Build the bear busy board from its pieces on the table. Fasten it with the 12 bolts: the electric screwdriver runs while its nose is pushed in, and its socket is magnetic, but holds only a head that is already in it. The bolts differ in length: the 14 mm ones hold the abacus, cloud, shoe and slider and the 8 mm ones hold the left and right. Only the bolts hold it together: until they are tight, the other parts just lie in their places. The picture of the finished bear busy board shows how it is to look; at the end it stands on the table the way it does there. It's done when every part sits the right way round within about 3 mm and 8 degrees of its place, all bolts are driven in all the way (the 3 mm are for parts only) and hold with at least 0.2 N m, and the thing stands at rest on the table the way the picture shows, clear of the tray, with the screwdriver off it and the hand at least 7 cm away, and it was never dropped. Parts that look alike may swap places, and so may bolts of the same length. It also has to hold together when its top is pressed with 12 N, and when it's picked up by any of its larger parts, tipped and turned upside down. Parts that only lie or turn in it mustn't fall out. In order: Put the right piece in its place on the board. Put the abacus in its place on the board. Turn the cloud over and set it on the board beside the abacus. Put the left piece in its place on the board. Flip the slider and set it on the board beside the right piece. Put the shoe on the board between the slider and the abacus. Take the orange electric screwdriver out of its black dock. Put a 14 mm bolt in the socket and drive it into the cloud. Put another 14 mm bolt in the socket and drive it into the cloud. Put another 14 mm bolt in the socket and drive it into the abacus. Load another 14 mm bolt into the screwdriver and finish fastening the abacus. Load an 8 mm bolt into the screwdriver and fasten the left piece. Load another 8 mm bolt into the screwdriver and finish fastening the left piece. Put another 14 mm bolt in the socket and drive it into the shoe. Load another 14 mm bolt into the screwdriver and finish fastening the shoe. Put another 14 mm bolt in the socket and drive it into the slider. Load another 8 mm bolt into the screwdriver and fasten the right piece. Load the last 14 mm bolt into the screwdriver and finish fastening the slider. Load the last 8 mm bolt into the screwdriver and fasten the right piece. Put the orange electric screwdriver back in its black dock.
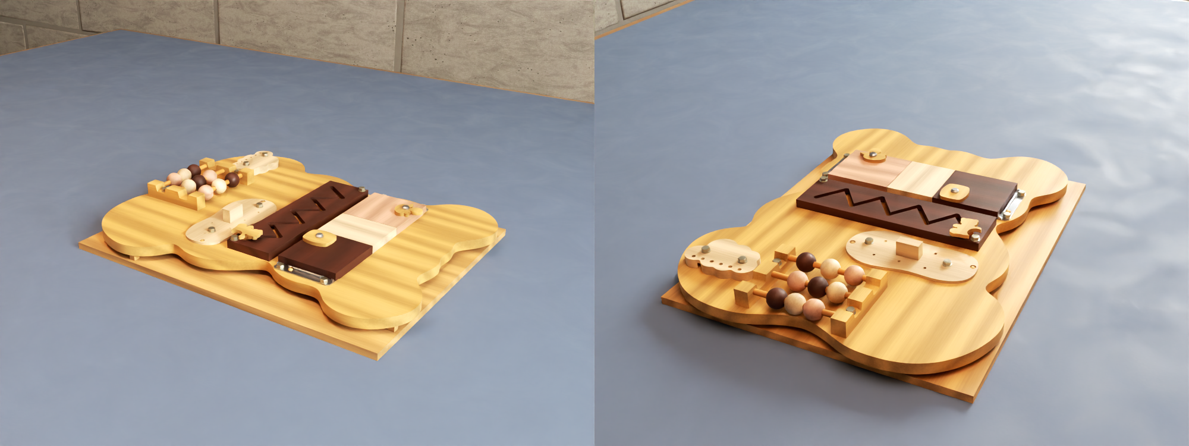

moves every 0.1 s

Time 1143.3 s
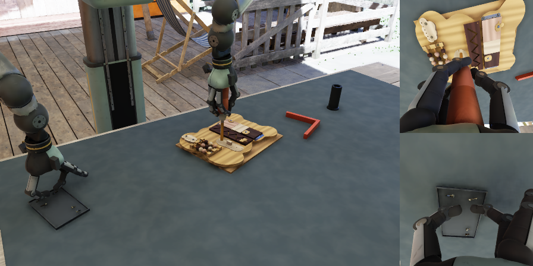C530 R399657445501600501560499580014t500483629i523603629m500515630r477599632e348546480 L521627513508600503585492551027t500515644i523500646m500470646r477499646e556526564

Rr500504496
Rr500504496
Rr500504496
Rr500504496
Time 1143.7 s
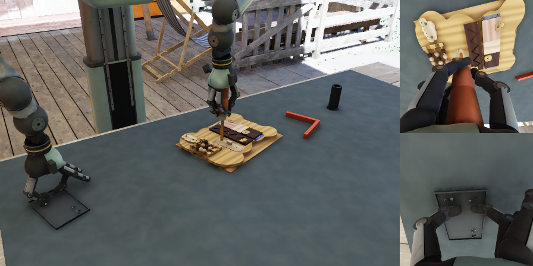C530 R399658445501600501565499576014t500483629i523603629m500515630r477599632e348546480 L521627513508600503585492551027t500515644i523500645m500470646r477499646e556526564

Rr500504496
hold
L500504502
hold
R500498501500493500500
R500497502500477500500
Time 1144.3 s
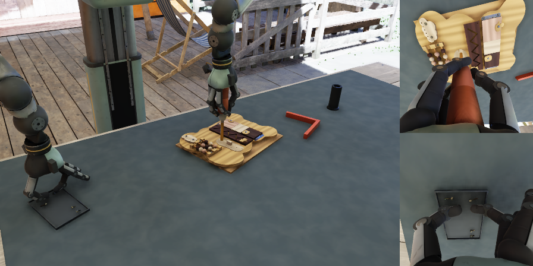C530 R399658445501600501558499581014t500483629i523603629m500515630r477599632e348546480 L521627513508600503585492551027t500515644i523500645m500470646r477499646e556526564

R500497503501463501500
R500497504501456502500r500504496
R501496504501453501500
R501497504502451501500
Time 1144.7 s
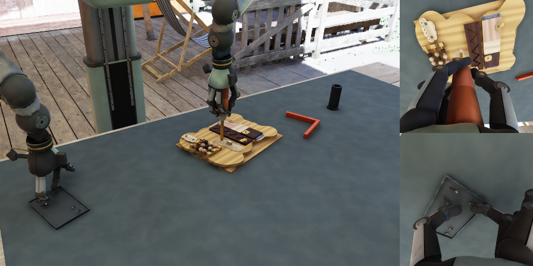C530 R399657446498600502494497600014t500483629i523603629m500515630r477599633e349544478 L521627513508600503585492551027t500515644i523500645m500470646r477499646e556526564

R500497504503451501500
R501497504503452501500r500504496e510492493
R501497504503454500500
R501497503503459500500
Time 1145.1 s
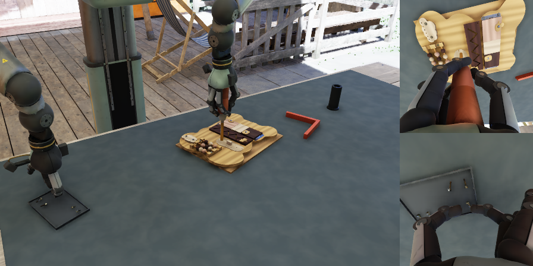C530 R399656447494600504431493572014t500483629i523603629m500515630r477599633e352540476 L521627513508600503585492551027t500515644i523500645m500470646r477499646e556526564

R500498503503467501500r500504496
R500498502501483500500
R500499502500495500500
Rr500504496
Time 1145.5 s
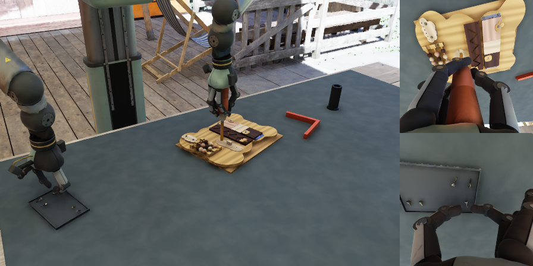C530 R399656448493600505416491554014t500483629i523603629m500515630r477598633e353539475 L521627513508600503585492551027t500515644i523500645m500470646r477499646e556526564

R501499501
hold
hold
Rr500504496
hold
hold
Rr500506494
hold
hold
Rr500504496
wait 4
Rr500504496
hold
hold
hold
Rr500504496
hold
hold
hold
Rr500506494
hold
Rr500504496
Rr500504496
hold
Rr500504496
hold
hold
hold
Rr500504496
hold
hold
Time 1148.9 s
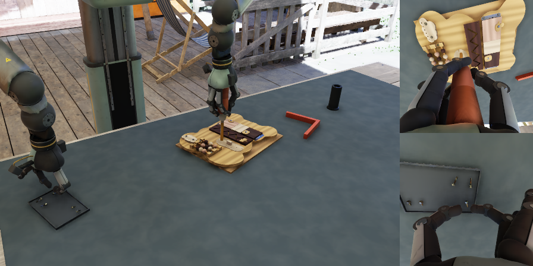C530 R399655448493600505416491554014t500483629i523603629m500515630r477597634e353539475 L521627513508600503585492551027t500515644i523500645m500470646r477499646e556526564

hold
Rr500504496
hold
hold
hold
Rr500504496
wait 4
Rr500504496
hold
hold
hold
Rr500504497
hold
hold
Rr500504496
hold
Rr500504497
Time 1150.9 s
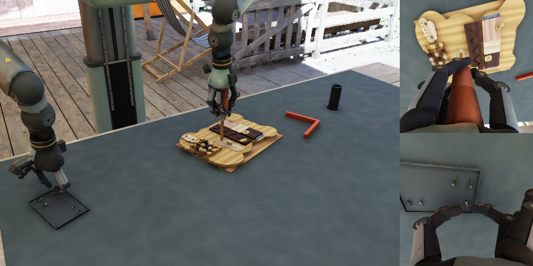C530 R399655448493600505416491554014t500483629i523603629m500515630r477599632e353539475 L521627513508600503585492551027t500515644i523500645m500470646r477499646e556526564

Li500499501
hold
Lr500501499
R501500502t500502500m500498500
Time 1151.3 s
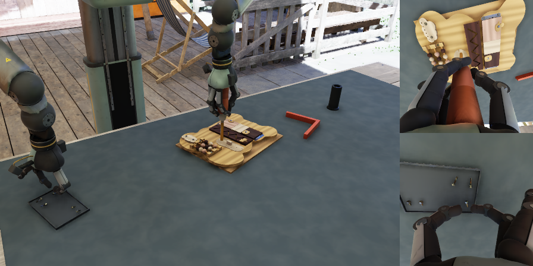C530 R399655448493600505416491554014t500483629i523603629m500515630r477603629e353539475 L521627513508600503585492551027t500515644i523500646m500470646r477499646e556526564

R502505504t500501499i500499501m500498499r500499501
R503508505t500503499i500496504m500495498r500495504 Lr500499500
R502508503t500504498i500494505m500494497r500494505
R501508502i500494505r500494505
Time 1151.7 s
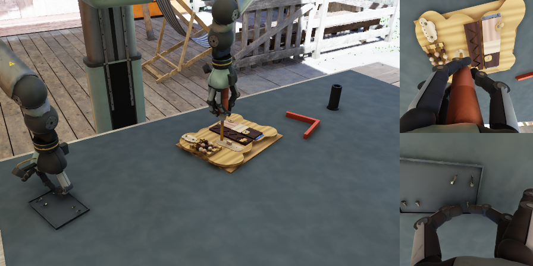C530 R400658449493600505416491554008t500485628i523600632m500511629r477599632e355541475 L521627513508600503585492551027t500515644i523500646m500470646r477499646e556526564

R501508501t500503499i500494505m500496499r500494505
R501507501t500503500i500494505r500494505
R500507501t500499502i500506495m500505504r500506495
Ri500506495
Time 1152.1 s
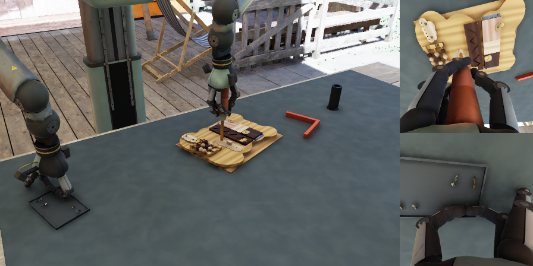C530 R401661449493600504416492554000t500489626i523595636m500506625r477595636e356543475 L521627513508600502585492551027t500515644i523500646m500470646r477499646e556526564

R498506502t500496504i500505496m500509507
Ri500504496m500509508
Rt500495505m500510509
Rt500498504m500505507
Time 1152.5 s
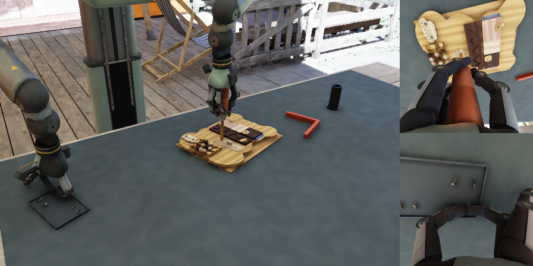C530 R401661449493600504416492554001t500489626i523600632m500508626r477602630e356543475 L521627513508600502585492551027t500515644i523500646m500470646r477499645e556526564

Rt500499502i500502498m500504504
Rt500501501i500501499m500500503r500496504
R498506502t500502500i500497503m500498502r500494505
Ri500494504r500494505
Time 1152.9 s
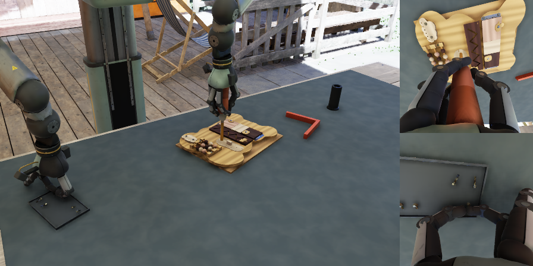C530 R401661449493600504416492554000t500490626i523597634m500506625r477600632e356543475 L521627513508600502585492551027t500515644i523500646m500470646r477499645e556526564

Ri500494505r500494505
Rt500500501i500494504m500501503r500494505
Rt500501501i500493504m500500503r500493505
Ri500494504
